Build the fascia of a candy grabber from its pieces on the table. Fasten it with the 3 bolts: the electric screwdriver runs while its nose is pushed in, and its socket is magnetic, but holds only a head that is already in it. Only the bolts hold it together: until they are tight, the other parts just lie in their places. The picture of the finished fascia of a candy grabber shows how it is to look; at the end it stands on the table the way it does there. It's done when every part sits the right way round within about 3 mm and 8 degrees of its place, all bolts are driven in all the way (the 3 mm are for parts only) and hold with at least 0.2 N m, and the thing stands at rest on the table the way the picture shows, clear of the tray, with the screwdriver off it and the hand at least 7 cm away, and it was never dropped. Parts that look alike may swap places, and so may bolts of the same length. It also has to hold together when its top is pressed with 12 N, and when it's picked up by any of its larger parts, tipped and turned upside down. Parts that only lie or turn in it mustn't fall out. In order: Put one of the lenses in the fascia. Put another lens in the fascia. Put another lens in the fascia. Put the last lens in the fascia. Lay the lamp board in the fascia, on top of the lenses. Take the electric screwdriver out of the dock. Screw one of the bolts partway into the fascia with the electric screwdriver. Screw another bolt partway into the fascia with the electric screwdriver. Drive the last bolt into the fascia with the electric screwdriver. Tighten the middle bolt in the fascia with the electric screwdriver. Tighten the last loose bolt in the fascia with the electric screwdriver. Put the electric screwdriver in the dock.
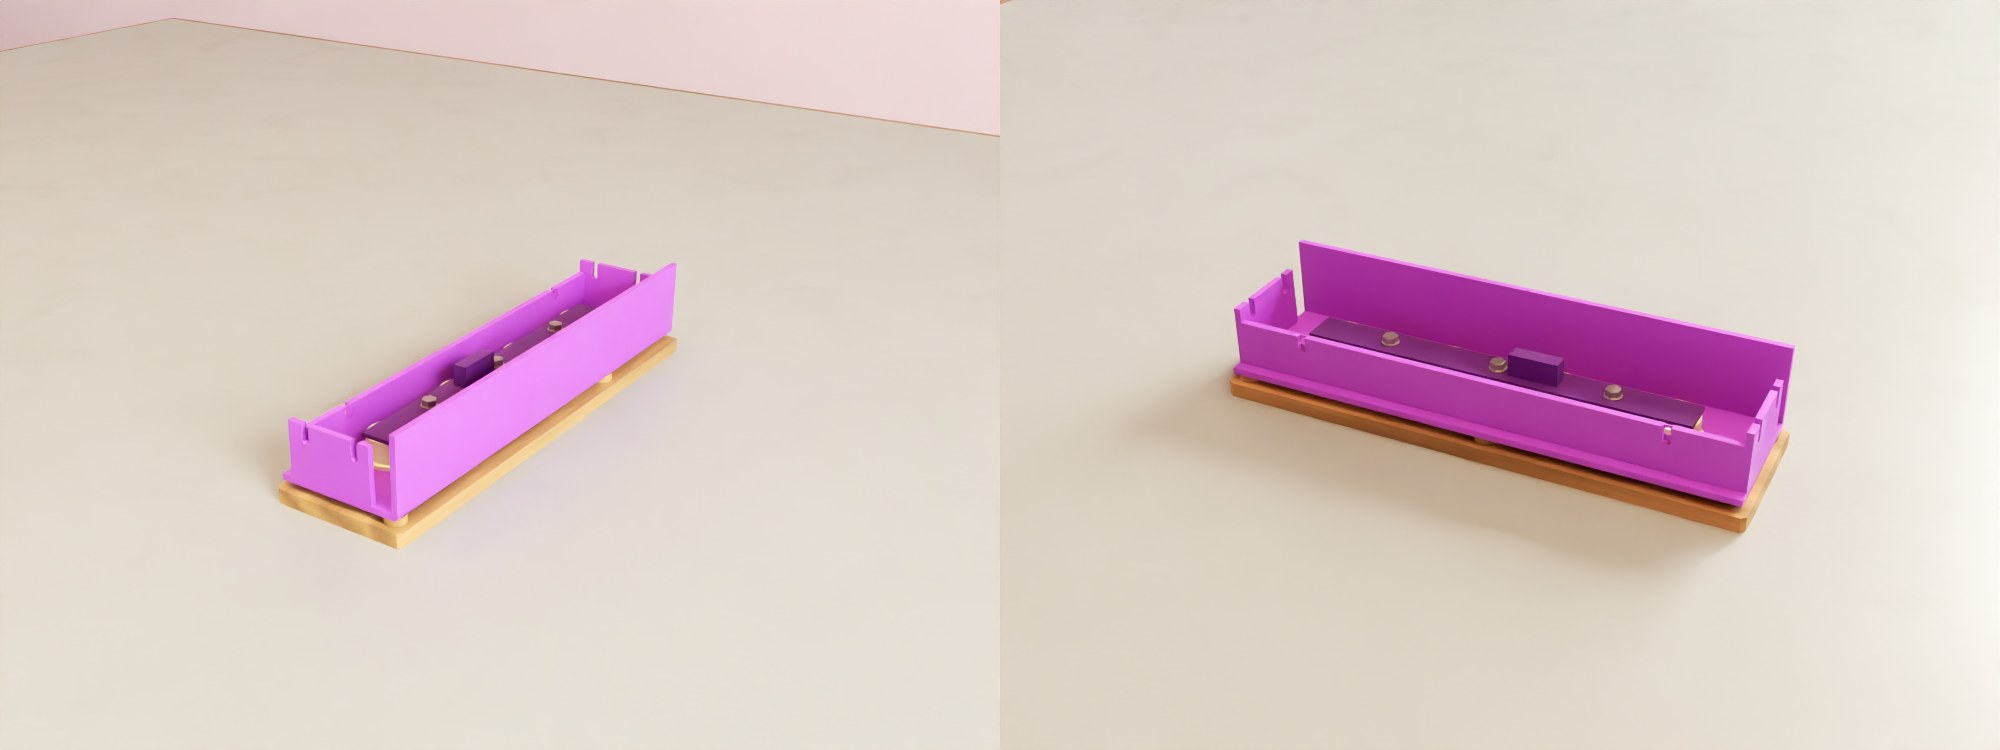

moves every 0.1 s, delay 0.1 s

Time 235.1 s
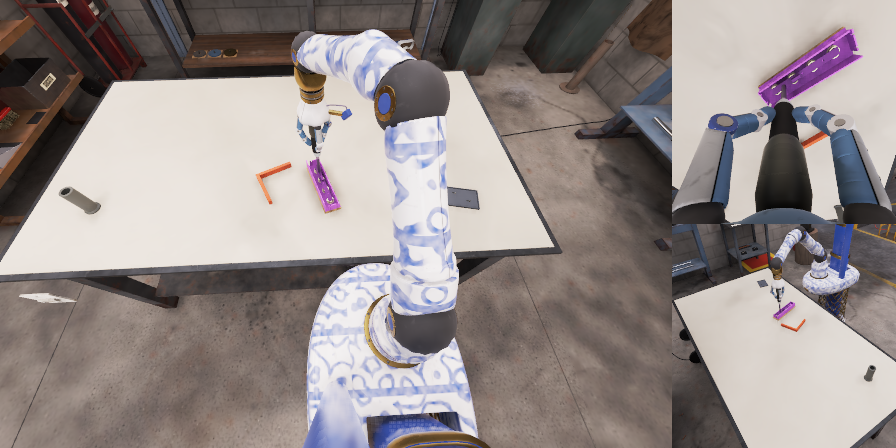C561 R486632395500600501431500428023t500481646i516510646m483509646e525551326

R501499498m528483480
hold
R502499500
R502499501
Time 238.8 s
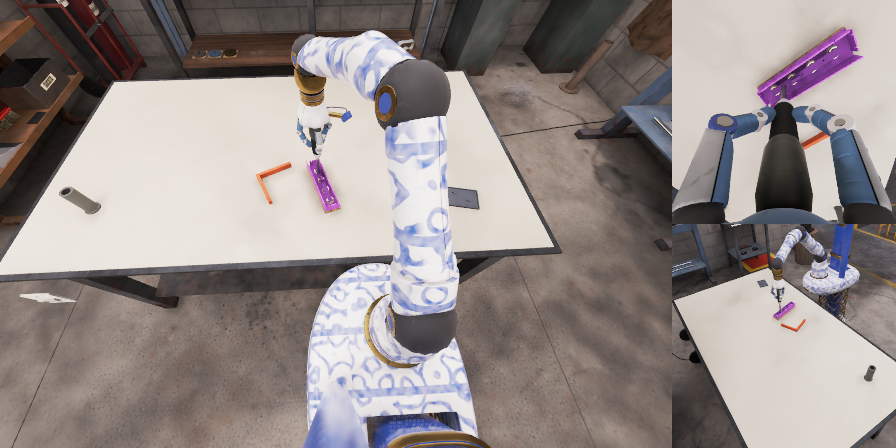C561 R486633395500600501431500428022t500481646i516510646m483510646e525551326

Rt499523487
Rt499523487
Rt499523487
Rt499523487
Rt499523487
Rt499523487
Rt499523487
Rt499523487
Rt499523487
Rt499523487
Rt499523487i474485483
Rt499523487
Rt499523487
Rt499523487
Rt499523487
Rt499523487
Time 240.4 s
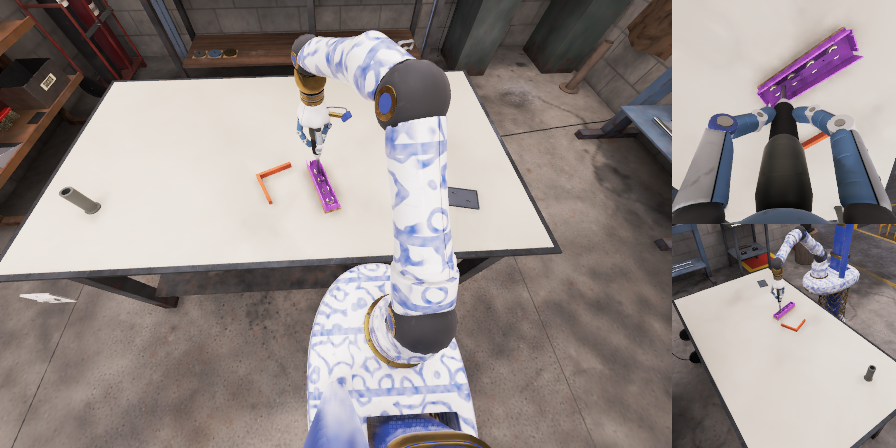C561 R486633395500600501431500428023t500481646i516510646m483509646e525551326

Rt499523487
Rt499523487i475484483
Rt499523487
Rt499523487i475483483
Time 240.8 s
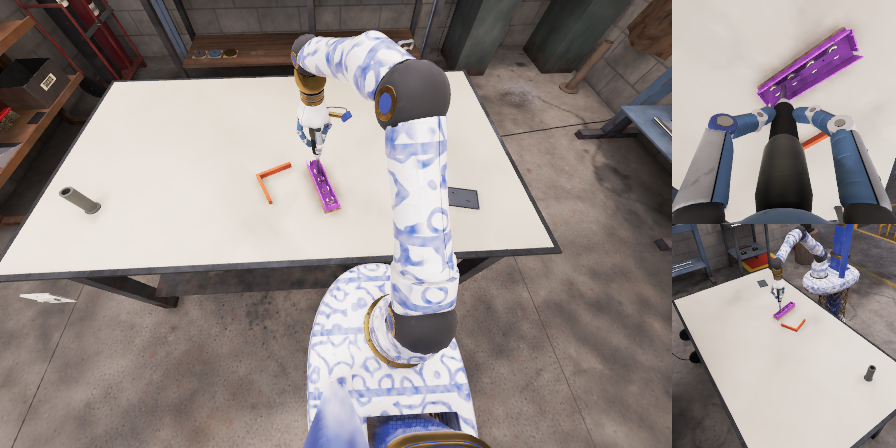C561 R486633395500600501431500428023t500481646i516510646m482509646e525551326

Rt499523487m528483480
Rt499523487
Rt499523487
Rt499523487
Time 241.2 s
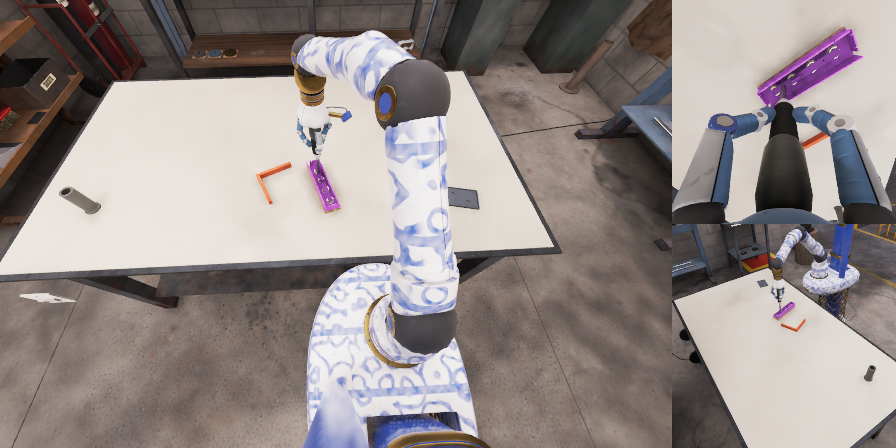C561 R486633395500600501431500428023t500481646i516510646m483509646e525551326

Rt499523487
Rt499523487
Rt499523487
Rt499523487
Rt499523487
Rt499523487
Rt499523487
Rt499523487
Rt499523487i474485483
Rt499523487m527481480
Rt499523487
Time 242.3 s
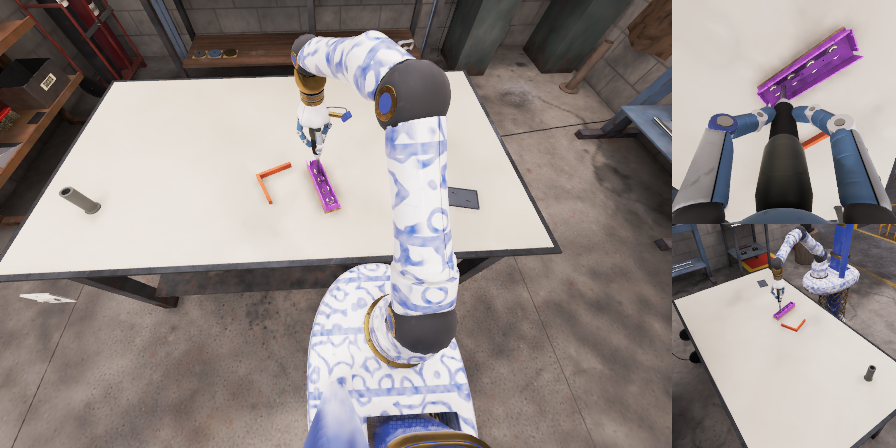C561 R486633395500600501431500428022t500481646i517509646m483510646e525551326

Rt499523487
Rt499523487
R500501501t499523487
R500502501t499523487
R500503500t499523487
